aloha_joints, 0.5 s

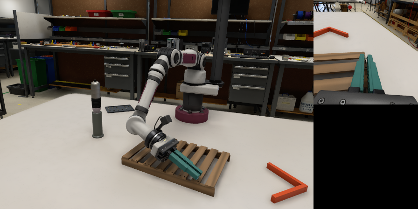R joints 14 76 64 59 83 20, 568 95 53, 34 88 -35, 93 -37 -3, 6. Camera 1126 136 428, -91 -27 -31, -29 96 3
[0.238, 1.325, 1.125, 1.024, 1.446, 0.348, 0.08]

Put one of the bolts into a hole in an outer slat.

[0.235, 1.334, 1.120, 1.031, 1.441, 0.345, 0.06]
